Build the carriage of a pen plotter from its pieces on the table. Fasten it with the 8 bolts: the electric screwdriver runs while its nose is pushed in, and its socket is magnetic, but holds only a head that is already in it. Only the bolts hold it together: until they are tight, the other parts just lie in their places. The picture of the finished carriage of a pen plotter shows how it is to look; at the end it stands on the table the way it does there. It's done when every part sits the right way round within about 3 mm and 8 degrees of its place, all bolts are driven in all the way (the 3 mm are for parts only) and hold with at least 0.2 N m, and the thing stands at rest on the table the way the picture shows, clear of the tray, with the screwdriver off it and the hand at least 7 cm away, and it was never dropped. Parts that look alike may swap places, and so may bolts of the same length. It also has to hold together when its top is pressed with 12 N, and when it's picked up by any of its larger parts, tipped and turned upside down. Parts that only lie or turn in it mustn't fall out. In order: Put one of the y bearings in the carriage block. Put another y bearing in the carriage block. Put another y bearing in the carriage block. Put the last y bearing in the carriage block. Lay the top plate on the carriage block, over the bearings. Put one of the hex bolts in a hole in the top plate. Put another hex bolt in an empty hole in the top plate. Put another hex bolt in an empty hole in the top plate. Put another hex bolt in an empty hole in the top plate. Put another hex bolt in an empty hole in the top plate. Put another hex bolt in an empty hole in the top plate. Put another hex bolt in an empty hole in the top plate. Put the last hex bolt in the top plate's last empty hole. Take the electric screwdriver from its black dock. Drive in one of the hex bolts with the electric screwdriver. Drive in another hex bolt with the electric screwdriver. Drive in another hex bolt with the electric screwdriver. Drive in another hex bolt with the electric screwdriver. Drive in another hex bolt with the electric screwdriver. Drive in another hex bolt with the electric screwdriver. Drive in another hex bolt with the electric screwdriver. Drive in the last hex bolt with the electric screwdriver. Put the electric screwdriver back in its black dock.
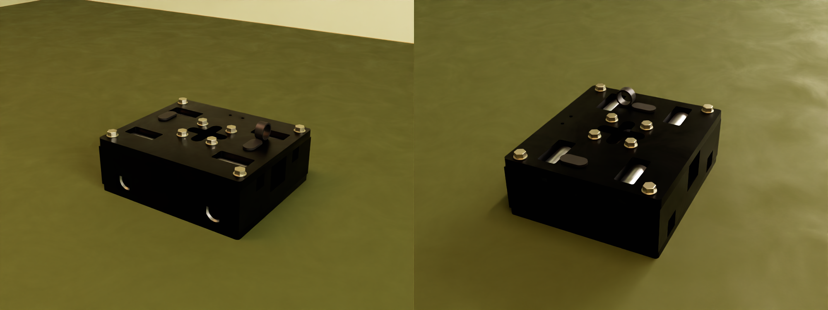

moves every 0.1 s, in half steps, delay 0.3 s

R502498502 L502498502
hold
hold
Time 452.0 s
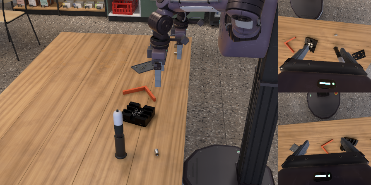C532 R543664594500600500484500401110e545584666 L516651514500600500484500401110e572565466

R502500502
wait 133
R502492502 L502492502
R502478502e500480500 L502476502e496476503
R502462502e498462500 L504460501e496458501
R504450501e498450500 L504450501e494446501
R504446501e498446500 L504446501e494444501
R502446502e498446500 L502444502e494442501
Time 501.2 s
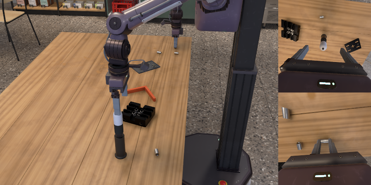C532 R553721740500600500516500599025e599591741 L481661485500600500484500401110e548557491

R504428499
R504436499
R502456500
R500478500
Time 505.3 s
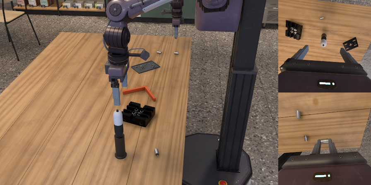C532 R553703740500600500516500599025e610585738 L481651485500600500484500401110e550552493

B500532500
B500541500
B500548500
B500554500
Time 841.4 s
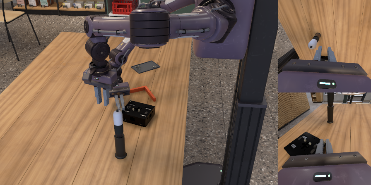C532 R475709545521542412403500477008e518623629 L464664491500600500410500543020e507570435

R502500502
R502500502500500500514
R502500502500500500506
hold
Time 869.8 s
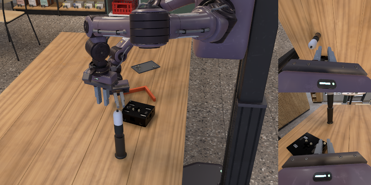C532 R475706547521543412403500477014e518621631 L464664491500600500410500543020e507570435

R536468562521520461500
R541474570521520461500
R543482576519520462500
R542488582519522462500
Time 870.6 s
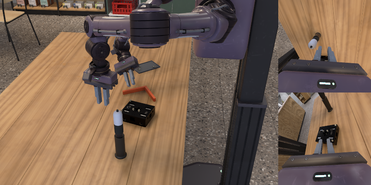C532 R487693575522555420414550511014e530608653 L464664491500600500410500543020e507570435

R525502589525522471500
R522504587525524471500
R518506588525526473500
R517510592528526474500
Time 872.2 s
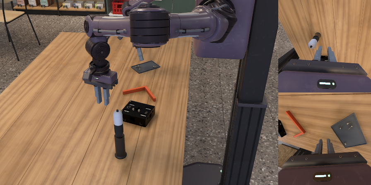C532 R498702655523591466509533594014e543597665 L464664491500600500410500543020e507570435

R498530545528526495500
R499522527518518499500
R500514510512512498500
hold
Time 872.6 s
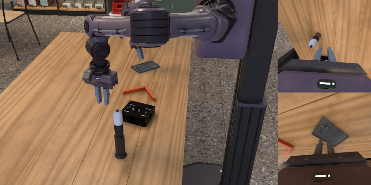C532 R497709671524596484535507593014e540600662 L464664491500600500410500543020e507570435

R502500498
hold
hold
hold
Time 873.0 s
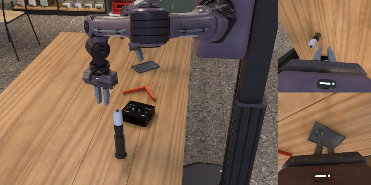C532 R497712674524596489542500591014e538602661 L464664491500600500410500543020e507570435

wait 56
R502498500502504502500
R502496498504514501500
R501494496506532501500
R499494496512554500500
R499494496514572499500
R499494492514582499500
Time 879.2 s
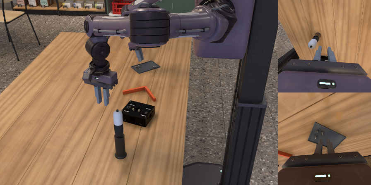C532 R497712673523597489546499589014e539602661 L464664491500600500410500543020e507570435

R501494492514588499500e522500510
R499494492514590499500
R498496490512592500500
R498496490510592500500
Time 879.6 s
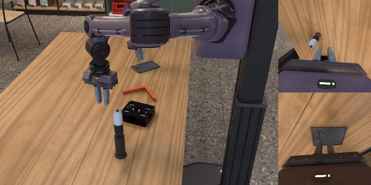C532 R496711673517598488583492554014e544603664 L464664491500600500410500543020e507570435

R498496490508590501500
R498498488506590501500
R498498488506592501500
R498496490504592499500
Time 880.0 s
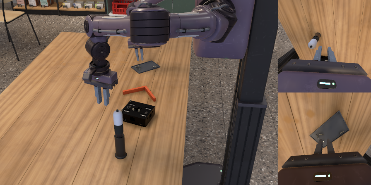C532 R495711671509599488599489487014e551603667 L464664491500600500410500543020e507570435

R498496490502590502500e520498507
R500498488503590504500
R500498490503590504500
R502500489503590506500
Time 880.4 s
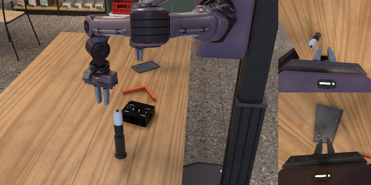C532 R494710670501599489567491426014e557604669 L464664491500600500410500543020e507570435

R502502487504584511500
R503506485508568519500
R504506487512548520500
R502506489512526518500
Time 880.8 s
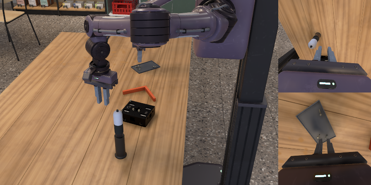C532 R494711668492599494504494400014e564603670 L464664491500600500410500543020e507570435

R501504494508510513500
R502500498505504505500
hold
hold
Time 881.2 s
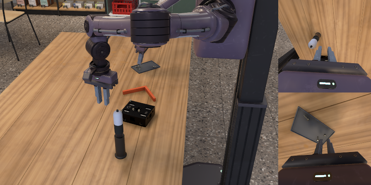C532 R494712666478597507467499406014e571602671 L464664491500600500410500543020e507570435

hold
hold
hold
hold
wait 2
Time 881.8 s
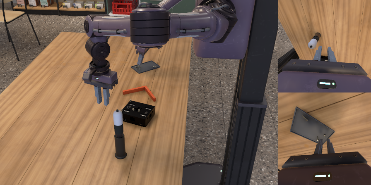C532 R494712666476597509465500406014e572601672 L464664491500600500410500543020e506570435

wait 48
R502502498
R502510498
R502518498500500500503
R500528500500502500500
R500534498
R502530498
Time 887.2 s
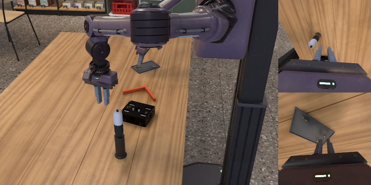C532 R494714665476597509466500406014e571602671 L464664491500600500410500543020e506570435

R502520500500502502503
R504512497500500502496
hold
R502500500
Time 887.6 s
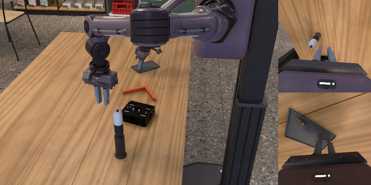C532 R494720666476597509465500406017e569606670 L464664491500600500410500543020e506570435

R500500500500500500483
hold
hold
hold
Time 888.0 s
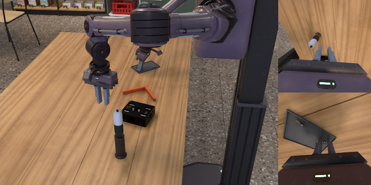C532 R494722665475596510465500406014e568606670 L464664491500600500410500543020e507570435

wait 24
R502494500
R502488500
R503478493502488500500
R503468485504474499500
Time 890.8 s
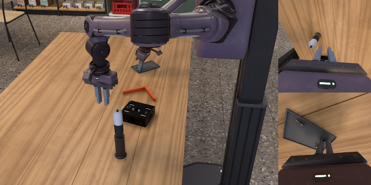C532 R494722665476597509465500406008e568607670 L464664491500600500410500543020e506570435

R503460471504458501500
R504458458507442503500
R508462446509434504500
R509470439509432504500
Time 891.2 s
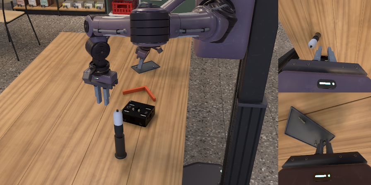C532 R494718664475596508474502403008e570604671 L464664491500600500410500543020e506570435

R508474435509432504500
R510476433509434506500
R512480431510436508500
R513482428512436510500
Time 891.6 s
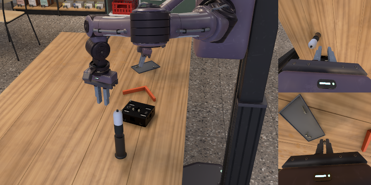C532 R495710653470595501521508403008e575600672 L464664491500600500410500543020e506570435

R513482426512438512500e496494501
R512482424512438512500
R510482423512438512500
R514488420513440514500
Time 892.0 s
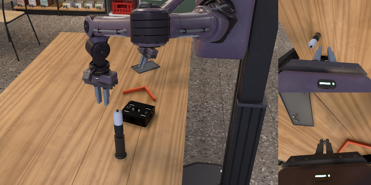C532 R497705638466594493565518426008e577598672 L464664491500600500410500543020e506570435

R512488422513440516500
R512486422513440516500
R512486422515440517500
R512488422516442519500
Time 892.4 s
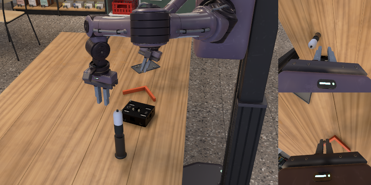C532 R499702620462591485589531465008e576598672 L464664491500600500410500543020e506570435

R512490422516442519500
R512490422516442521500
R512490424517442523500
R513492428519444523500
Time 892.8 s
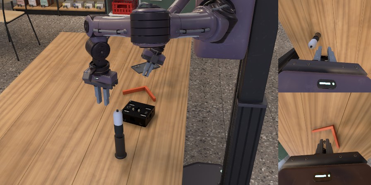C532 R502699603459588478589544512008e573601672 L464664491500600500410500543020e506570435

R513494426519444525500
R510498425519444525500e461530485
R510500423519444527500
R508498423522444529500
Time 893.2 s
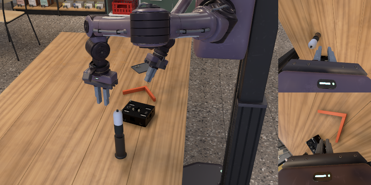C532 R504698586456585471566553553008e568607670 L464664491500600500410500543020e506570435

R508500425522444529500
R509500429522446531500
R509502429522446532500
R508506431522444532500
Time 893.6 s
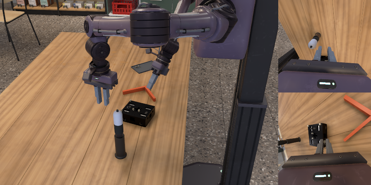C532 R506698569454581464526551582008e559614666 L464664491500600500410500543020e506570436

R506510432525444534500e446526459
R502512435525446534500
R500516445524452532500
R498520458524456530500
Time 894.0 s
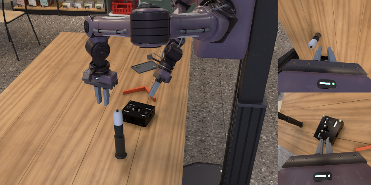C532 R508699553452577458478536591008e550622659 L464664491500600500410500543020e506570435

R499516472519466523500
R499512484513478514500
R499506494507490507500
hold
